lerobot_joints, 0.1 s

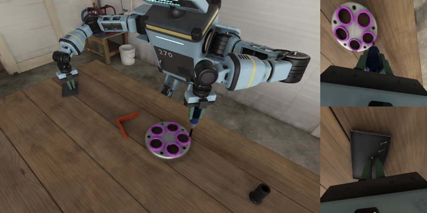R joints 109 70 -105 81 -89 67 115, 484 -532 16, 0 0 -100, -97 25 0, 11. L joints 137 64 -107 121 -83 86 -79, 427 305 195, 1 0 -100, -71 70 0, 33. Torso joints 398. Base. Camera 962 460 713, -63 -39 -67, -56 83 4
{"right_j1.pos": 109.0, "right_j2.pos": 70.4, "right_j3.pos": -104.6, "right_j4.pos": 81.0, "right_j5.pos": -89.2, "right_j6.pos": 67.4, "right_j7.pos": 115.3, "right_grip.pos": 10, "left_j1.pos": 137.4, "left_j2.pos": 64.4, "left_j3.pos": -107.4, "left_j4.pos": 121.5, "left_j5.pos": -82.7, "left_j6.pos": 86.1, "left_j7.pos": -79.4, "left_grip.pos": 30, "t1.pos": 398.5, "forward.pos": 0.0, "left.pos": 0.0, "turn_left.pos": 0.0}

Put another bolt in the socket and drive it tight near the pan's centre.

{"right_j1.pos": 108.7, "right_j2.pos": 70.2, "right_j3.pos": -104.7, "right_j4.pos": 80.8, "right_j5.pos": -89.2, "right_j6.pos": 67.1, "right_j7.pos": 115.2, "right_grip.pos": 10, "left_j1.pos": 137.1, "left_j2.pos": 64.4, "left_j3.pos": -107.4, "left_j4.pos": 121.4, "left_j5.pos": -82.9, "left_j6.pos": 85.9, "left_j7.pos": -79.1, "left_grip.pos": 0, "t1.pos": 398.5, "forward.pos": 0.0, "left.pos": 0.2, "turn_left.pos": 0.0}
